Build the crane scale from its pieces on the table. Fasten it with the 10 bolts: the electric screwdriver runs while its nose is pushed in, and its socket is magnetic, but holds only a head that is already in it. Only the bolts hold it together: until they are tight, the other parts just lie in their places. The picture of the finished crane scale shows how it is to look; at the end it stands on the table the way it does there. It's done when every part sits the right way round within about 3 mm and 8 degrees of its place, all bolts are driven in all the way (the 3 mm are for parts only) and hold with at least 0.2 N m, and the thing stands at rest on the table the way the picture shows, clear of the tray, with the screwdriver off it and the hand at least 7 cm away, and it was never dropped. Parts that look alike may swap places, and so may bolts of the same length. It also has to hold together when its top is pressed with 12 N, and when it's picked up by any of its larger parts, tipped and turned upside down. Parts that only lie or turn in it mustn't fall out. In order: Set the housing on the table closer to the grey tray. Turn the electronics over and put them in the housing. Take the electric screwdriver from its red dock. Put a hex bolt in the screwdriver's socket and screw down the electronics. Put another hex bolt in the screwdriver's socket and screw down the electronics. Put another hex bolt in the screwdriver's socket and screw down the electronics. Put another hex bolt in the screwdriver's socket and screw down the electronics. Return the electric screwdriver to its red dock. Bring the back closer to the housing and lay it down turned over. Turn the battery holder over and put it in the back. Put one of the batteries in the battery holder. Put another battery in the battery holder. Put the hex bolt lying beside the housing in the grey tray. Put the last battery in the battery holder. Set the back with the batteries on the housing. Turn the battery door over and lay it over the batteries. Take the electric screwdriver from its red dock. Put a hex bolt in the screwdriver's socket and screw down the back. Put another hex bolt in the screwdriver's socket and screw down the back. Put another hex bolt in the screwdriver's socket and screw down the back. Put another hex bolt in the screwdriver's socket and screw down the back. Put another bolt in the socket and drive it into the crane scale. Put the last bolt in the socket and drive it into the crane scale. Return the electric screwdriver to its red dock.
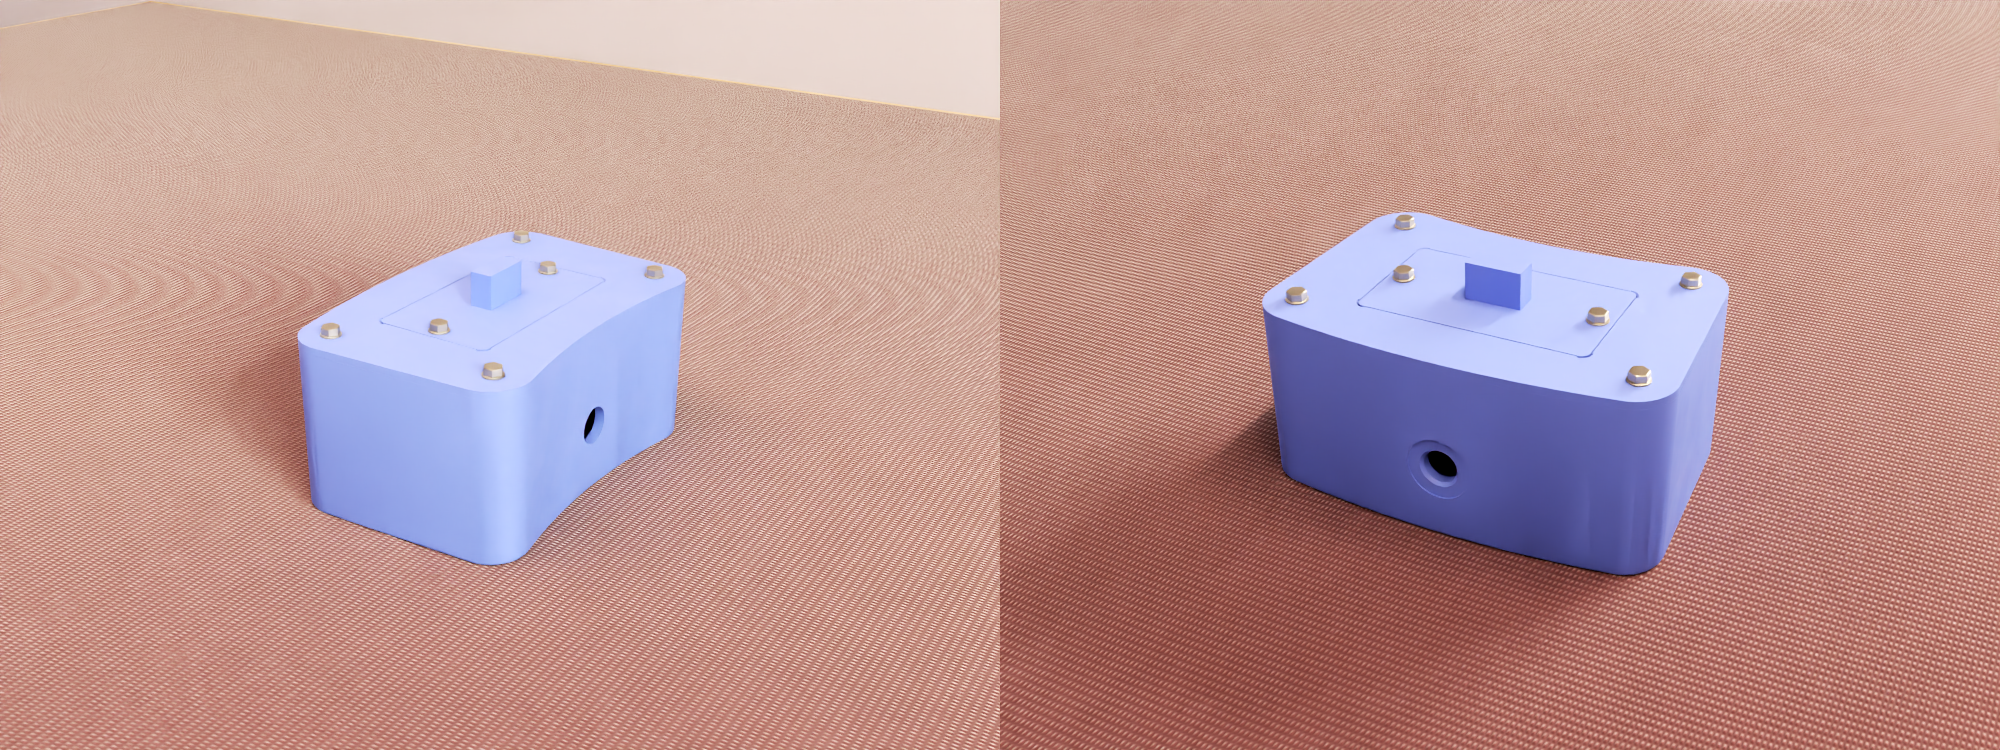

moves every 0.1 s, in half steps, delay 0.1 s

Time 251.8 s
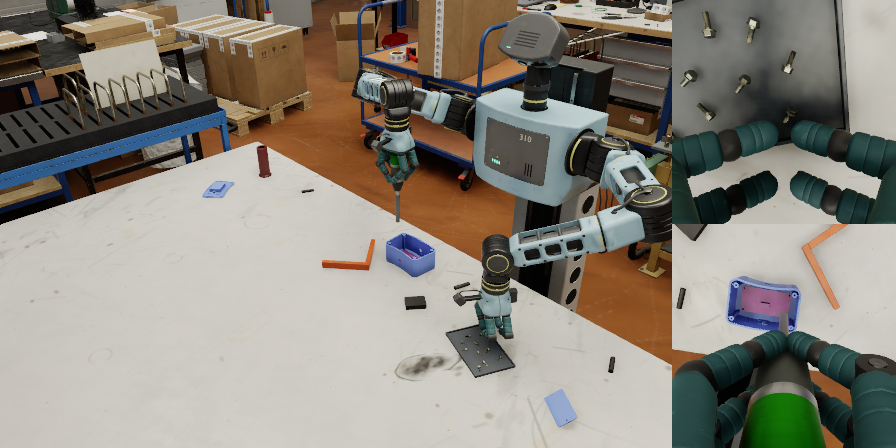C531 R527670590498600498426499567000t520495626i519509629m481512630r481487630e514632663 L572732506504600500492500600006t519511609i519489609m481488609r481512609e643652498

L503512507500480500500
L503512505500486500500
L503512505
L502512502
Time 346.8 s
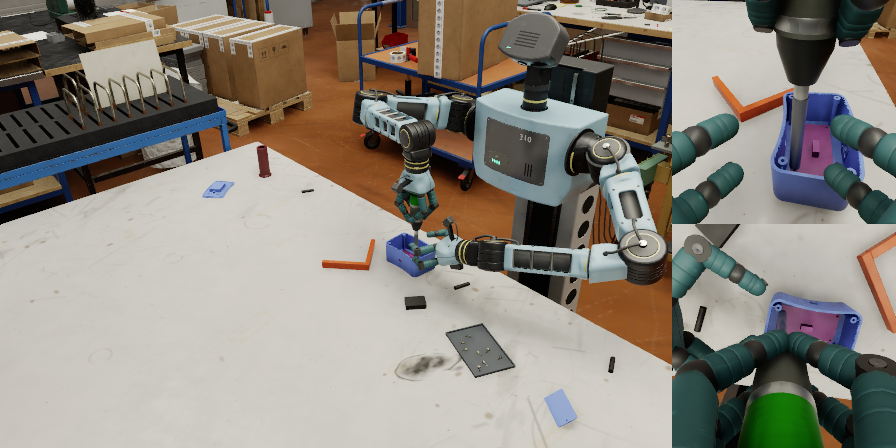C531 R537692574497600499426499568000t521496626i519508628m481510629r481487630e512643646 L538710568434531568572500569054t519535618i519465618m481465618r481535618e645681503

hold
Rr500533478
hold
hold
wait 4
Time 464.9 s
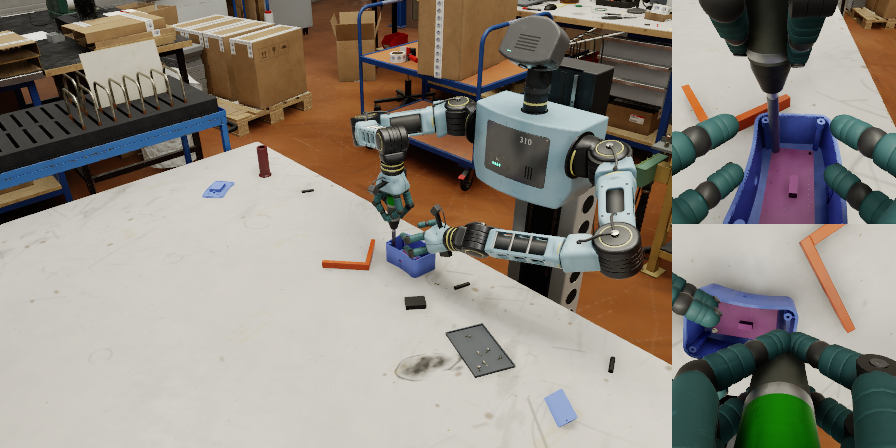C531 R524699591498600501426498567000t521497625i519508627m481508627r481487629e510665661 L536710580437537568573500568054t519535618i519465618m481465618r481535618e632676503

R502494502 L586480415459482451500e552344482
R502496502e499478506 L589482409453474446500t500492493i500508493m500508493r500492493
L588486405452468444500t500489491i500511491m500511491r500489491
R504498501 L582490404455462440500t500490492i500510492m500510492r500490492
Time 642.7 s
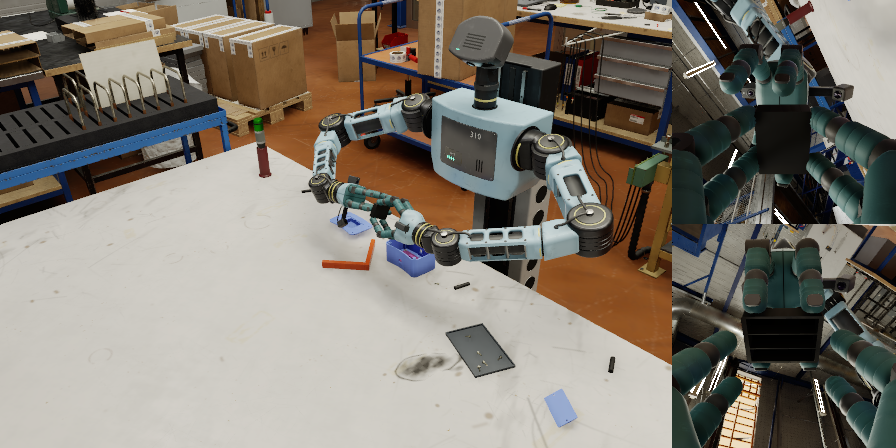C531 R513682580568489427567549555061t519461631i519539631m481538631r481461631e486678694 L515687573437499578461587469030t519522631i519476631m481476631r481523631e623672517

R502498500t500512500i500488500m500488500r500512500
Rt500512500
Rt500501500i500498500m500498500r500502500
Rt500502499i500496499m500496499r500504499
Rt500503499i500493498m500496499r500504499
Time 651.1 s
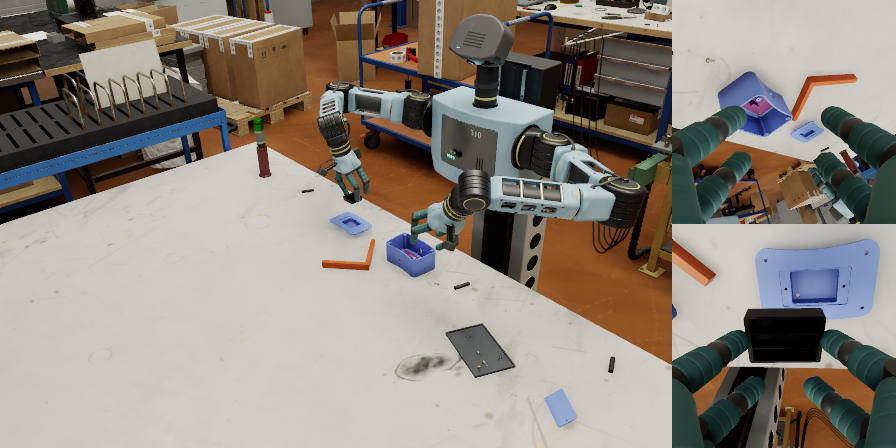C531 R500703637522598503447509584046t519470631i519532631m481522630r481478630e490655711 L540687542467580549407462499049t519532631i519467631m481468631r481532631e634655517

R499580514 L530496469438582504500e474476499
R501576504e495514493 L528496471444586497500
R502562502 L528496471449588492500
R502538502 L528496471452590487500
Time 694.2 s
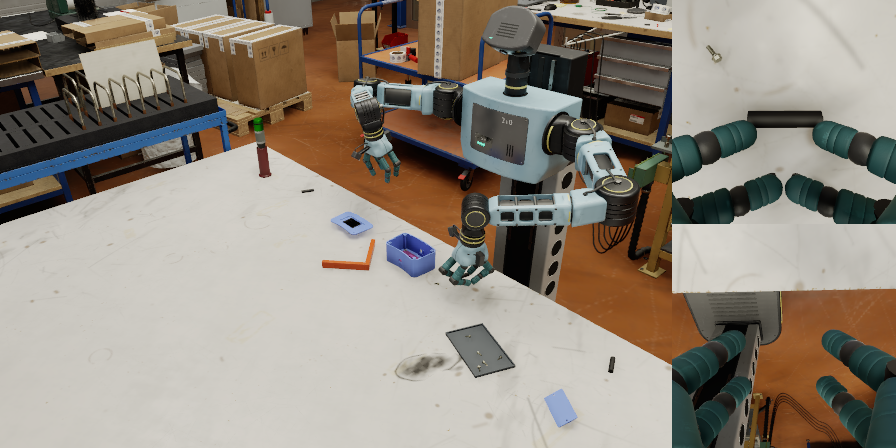C531 R523699659518597515440499580050t519467631i519533631m481532631r481467631e513658726 L566726550497600506592500540030t519523609i519477609m481491607r481509607e643666537

L504394503
L504392503
L502398500
L502414500
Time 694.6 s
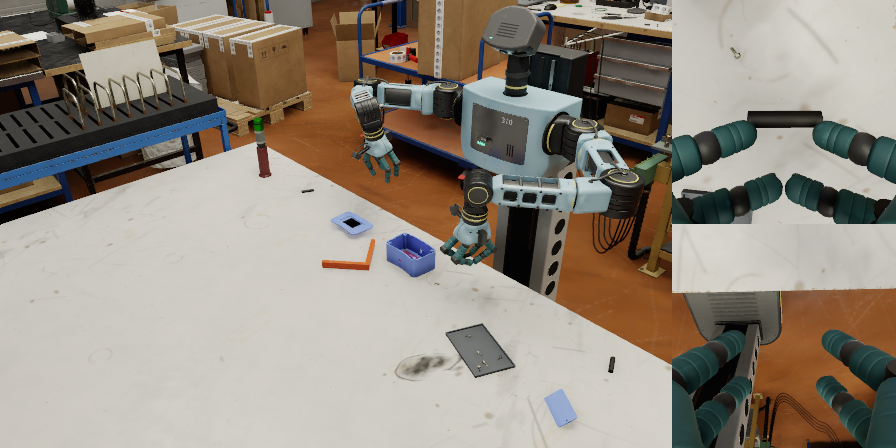C531 R523699659518597515440499580050t519467631i519533631m481532631r481467631e513658726 L566710550497600506592500540030t519523609i519477609m481492607r481509607e644661537

L500432500500500500500
L500456500
L500474502
hold
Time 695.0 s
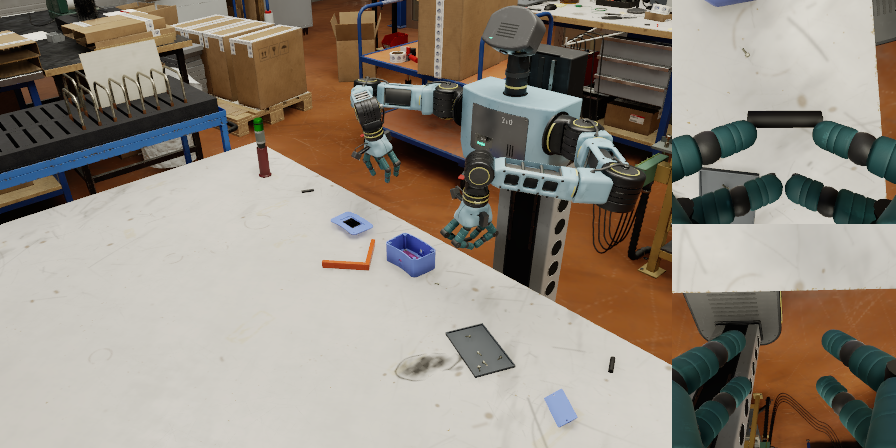C531 R523699659518597515440499580050t519467631i519533631m481532631r481467631e513658726 L566700550497600506592500540030t519523609i519477609m481492607r481509607e643657537

L502496500
hold
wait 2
B500499500
B499492500
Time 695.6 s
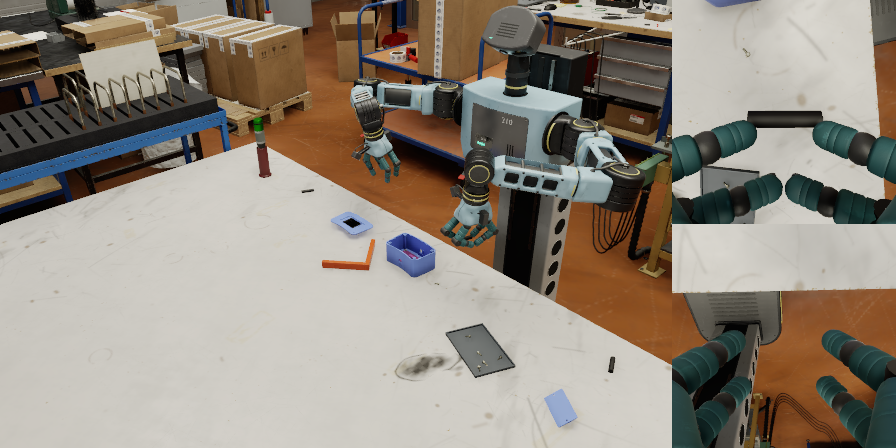C531 R523699659518597515440499580050t519467631i519533631m481532631r481467631e513658726 L566699550497600506592500540030t519523609i519477609m481492607r481509607e643657537

B498479500
B497465500
L496496511 B497454500
B496445499
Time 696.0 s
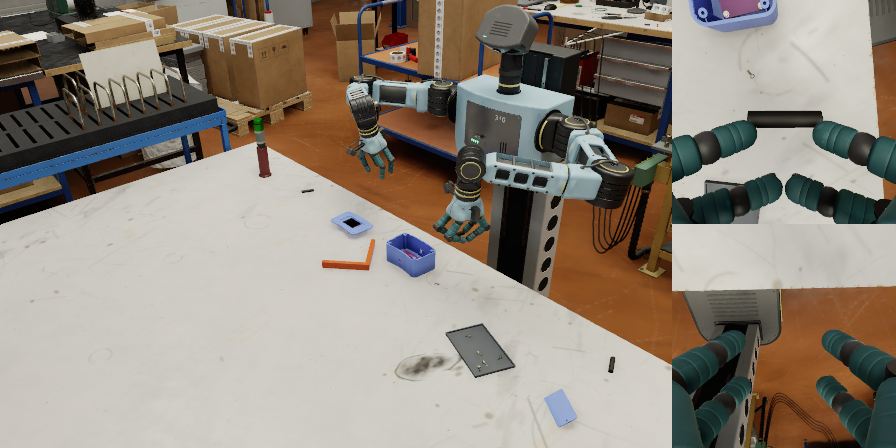C531 R518699667518597515440499580050t519467631i519533631m481532631r481467631e509658733 L561699558497600507592500540030t519523609i519477609m481492607r481509607e639657544

B495440499
B495439500
B496442500
B496448500
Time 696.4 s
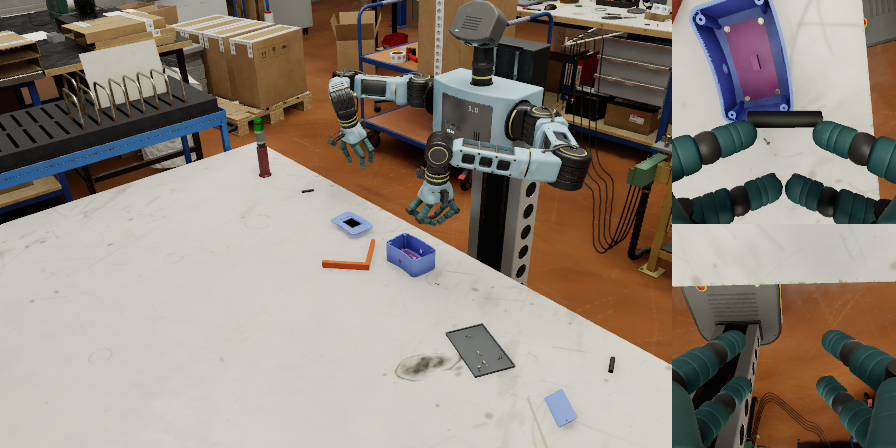C531 R503699689518597515440499580050t519467631i519533631m481532631r481467631e496658753 L546699580497600506592500540030t519523609i519477609m481492607r481509607e625657564

B497457500
B498469500
B499483499
hold
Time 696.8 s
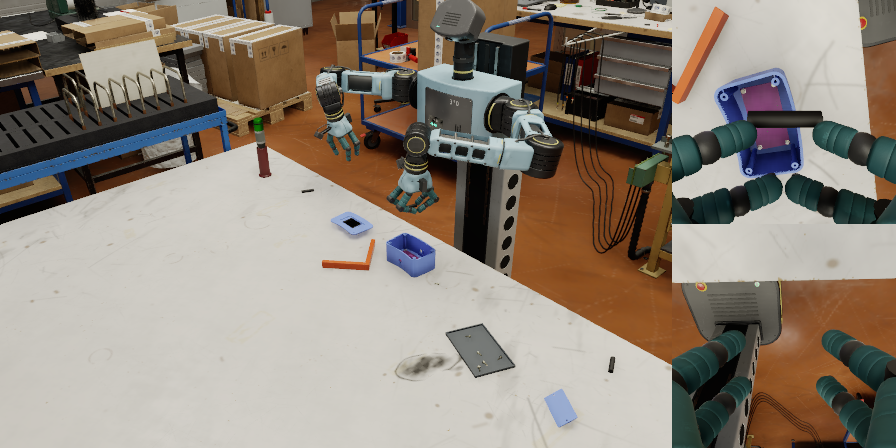C531 R494699703519597514441499580050t519467631i519533631m481532631r481467631e485658769 L537699594498600506592500540030t519523609i519477609m481492607r481509607e615657580

hold
hold
hold
hold
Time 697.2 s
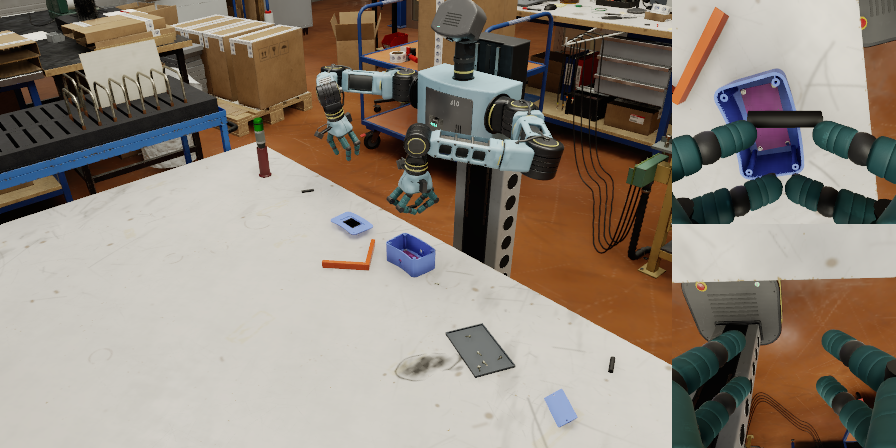C531 R494699703518597515441499580050t519467631i519533631m481532631r481467631e484658770 L537700593497600507592500540030t519523609i519477609m481492607r481509607e614657581

hold
hold
hold
hold
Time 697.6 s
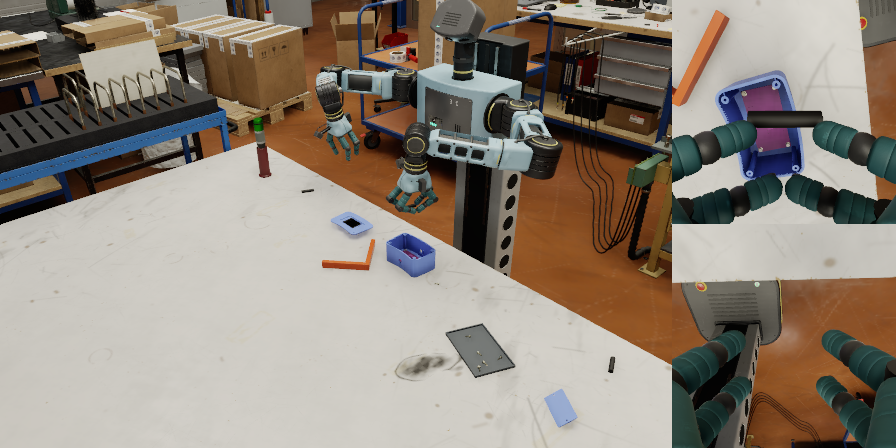C531 R494699703518597515441499580050t519467631i519533631m481532631r481467631e484658770 L537699594497600506592500539030t519523609i519477609m481492607r481509607e614657581

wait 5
L499500504500496500500
L491502515500484498500
L480504529501470496500
L472506541499456494500
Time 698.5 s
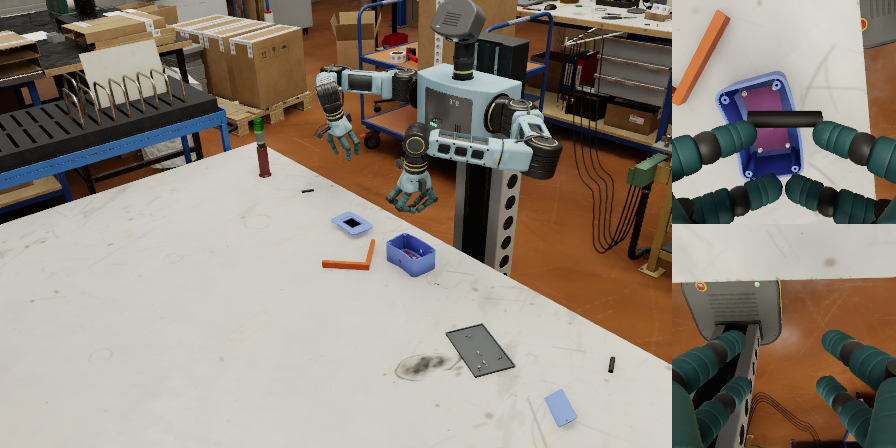C531 R494699703518597515441499580050t519467631i519533631m481532631r481467631e484658770 L536700594497600506591500542030t519523609i519477609m481492607r481509607e613657581

L466508550499448494500
L461510554499444494500
L459510555499442494500
L459510555499442494500
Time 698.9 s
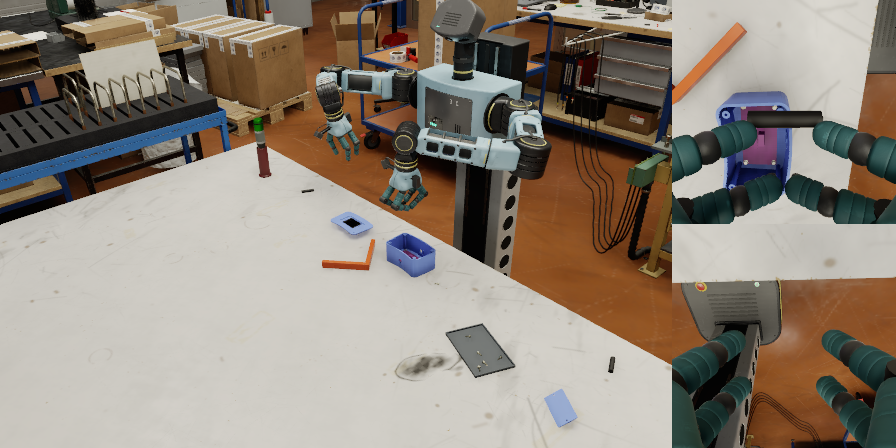C531 R494699703518597515441499580050t519467631i519533631m481532631r481467631e484658770 L531701601500600506577497564030t519523609i519477609m481492607r481509607e606657582

L461510556499442494500
L461510556499442494500
L463508554499442494500
L463508554499440494500
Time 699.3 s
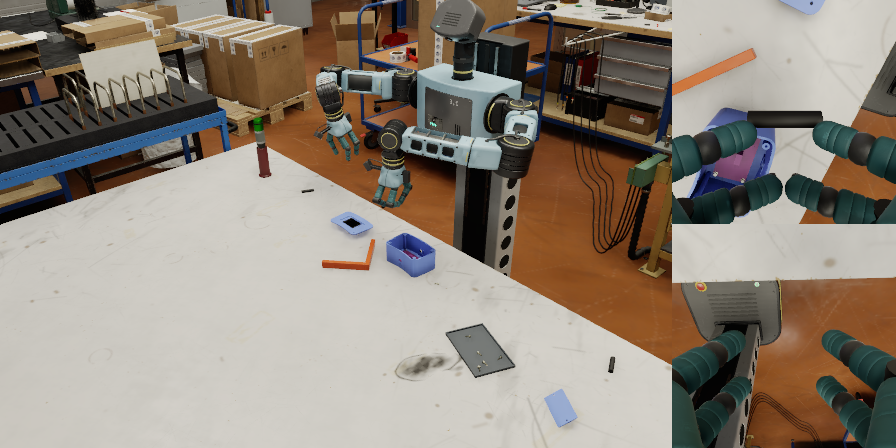C531 R494699703518597515441499580050t519467631i519533631m481532631r481467631e484658770 L524703610502600505552495585030t519523609i519477609m481492607r481509607e597657584

L463508552499440494500
L463510552497442493500
L465512552497442493500
L465512554497442495500
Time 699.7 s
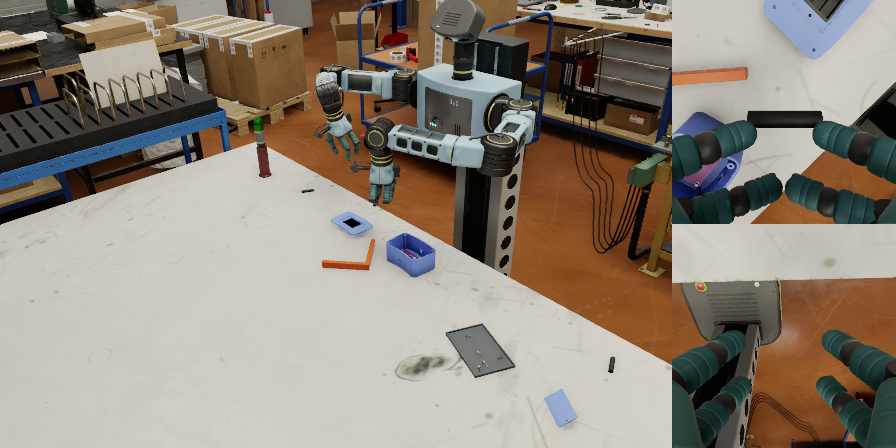C531 R494699703518597515441499580050t519467631i519533631m481532631r481467631e484658770 L518704619504600506521494598030t519523609i519477609m481492607r481509607e588657588

L465512554497442495500e449494533
L465510554497442495500
L465510554497442495500
L465510554495440495500
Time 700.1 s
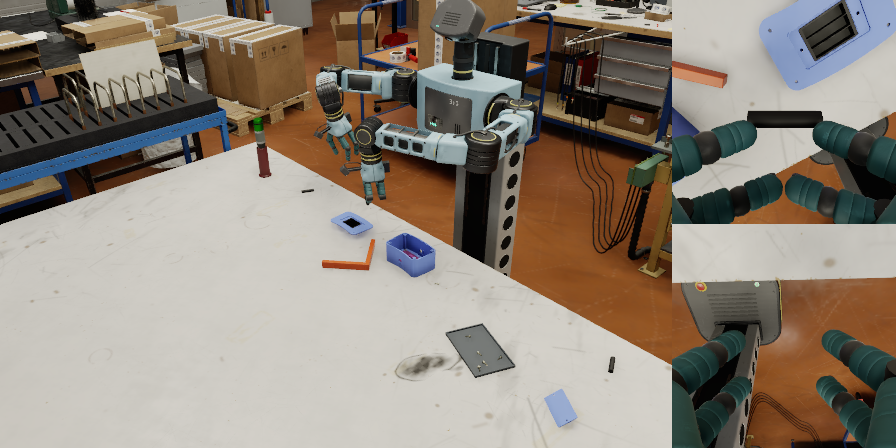C531 R494699703518597515441499580050t519467631i519533631m481532631r481467631e484657770 L512706626506600505493495600030t519523609i519477609m481492607r481509607e579657593

L465510554495440495500
L468514551495442495500
L471524545497446495500
L476538538496460497500
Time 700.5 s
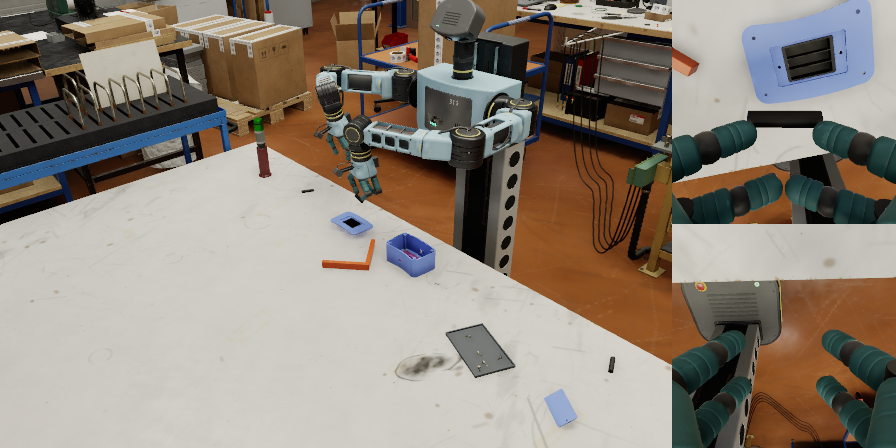C531 R494699703518597515441499580050t519467631i519533631m481532631r481467631e484657770 L506708635508600505460498592030t519523609i519477609m481492607r481509607e571656600

L480552529498476500500
L486566518
L492574509500496502500
L499568504
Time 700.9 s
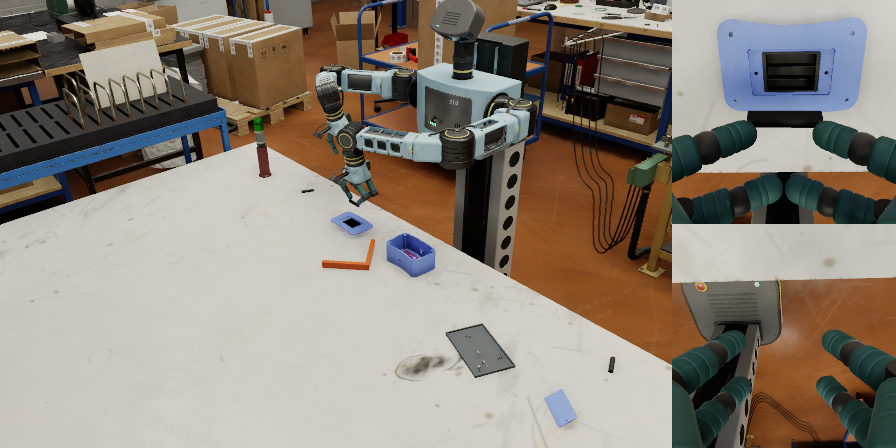C531 R494699703518597515441499580050t519467631i519533631m481532631r481467631e484657770 L502716641509599505441501581030t519523609i519477609m481492607r481509607e567660605

L502554500
L504534501
hold
hold
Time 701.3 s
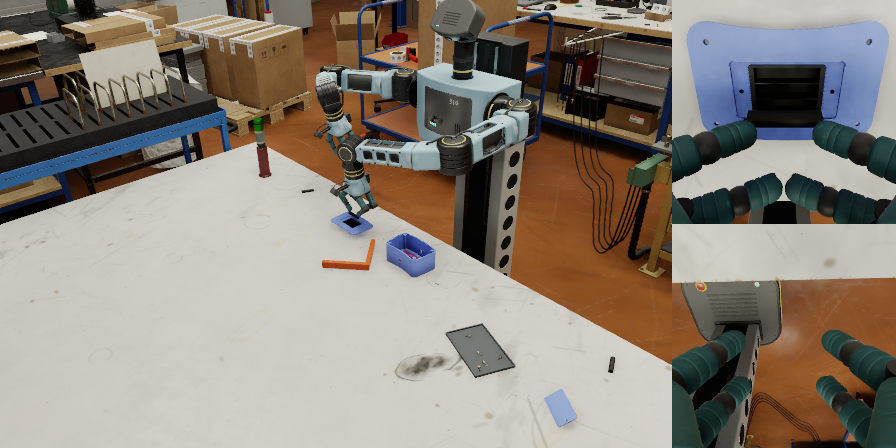C531 R494699703518597515441499580050t519467631i519533631m481532631r481467631e484657770 L501726642509599505441501581030t519523609i519477609m481492607r481509607e566664606

hold
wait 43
L502502500
L504510503502500500500
L505518505
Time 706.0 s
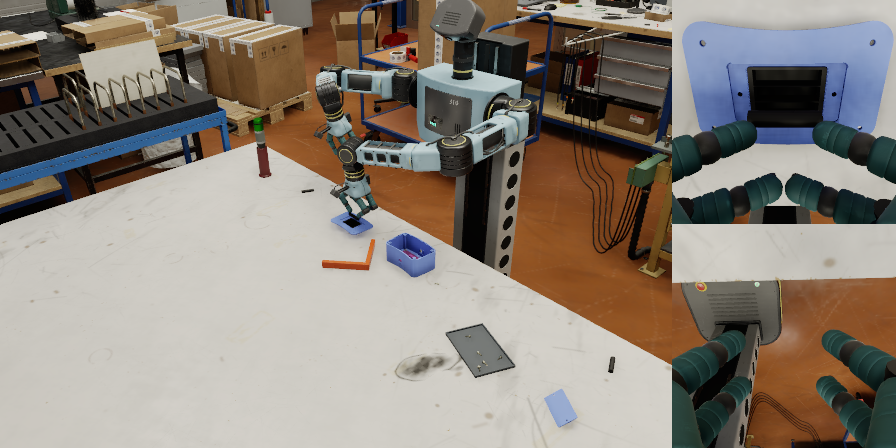C531 R494699703518597515441499580050t519467631i519533631m481532631r481467631e484657770 L501726642508600505441501581030t519523609i519477609m481492607r481509607e566665606

L505516505502498500500
hold
hold
hold
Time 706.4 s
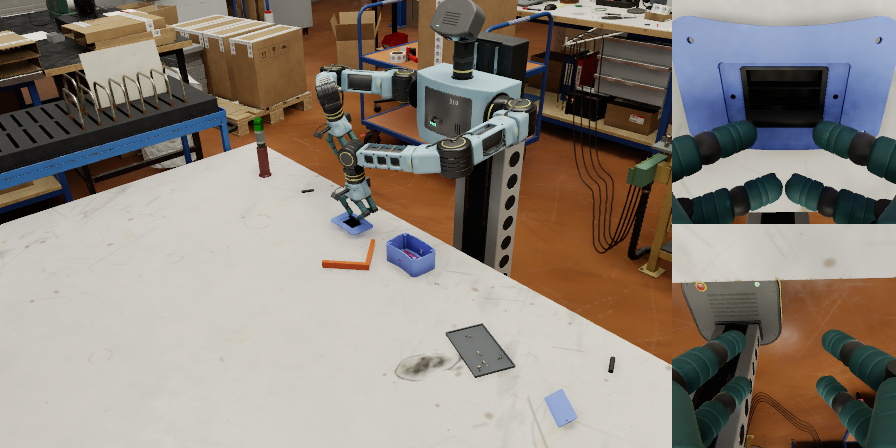C531 R494699703518597515441499580050t519467631i519533631m481532631r481467631e484657770 L501729642508599506440500580030t519523609i519477609m481492607r481509607e567666606

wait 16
L504500499
L504502499500502502500
hold
L504502499
hold
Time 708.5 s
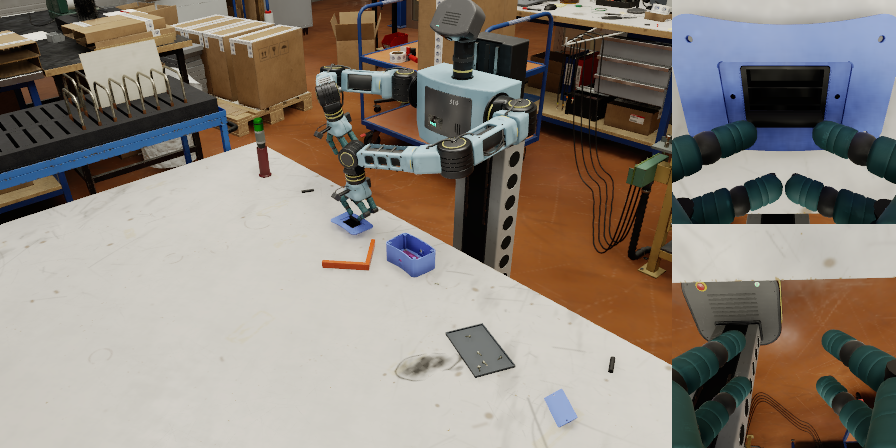C531 R494699703518597515441499580050t519467631i519533631m481532631r481467631e484657770 L502729642508599506441500580030t519523609i519477609m481492607r481509607e567666606

hold
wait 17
L502502500
L502504500
L504504501
